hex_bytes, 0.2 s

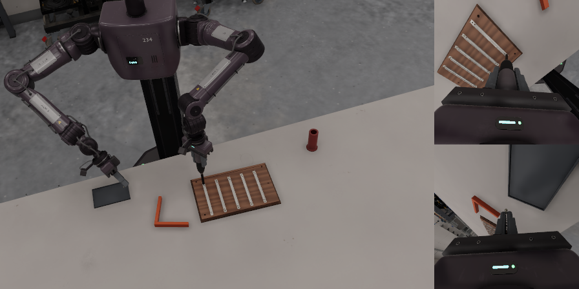R -473 1496 1145, 57 76 -31, -30 55 78, 2. L -165 1404 1165, 0 100 -2, -79 1 61, 31. Base. Camera 2324, -5 75 66, 100 7 0

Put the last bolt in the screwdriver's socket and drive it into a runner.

7697E28308DD7A4480FFF800800800800800800FFF800800800
